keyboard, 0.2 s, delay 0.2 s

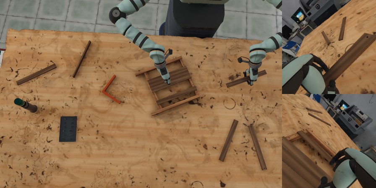R 152 1379 449, 9 100 0, 33 -3 -94, 21, tips 14 16 91, 14 63 92, 5 37 62. L 615 1368 443, -9 100 4, -36 -7 93, 12, tips 14 -22 90, 15 -57 91, 5 -37 53. Base. Camera 1466, 1 97 25, 100 -1 0

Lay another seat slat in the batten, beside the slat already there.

L> x12 B 3 -57 -0.1
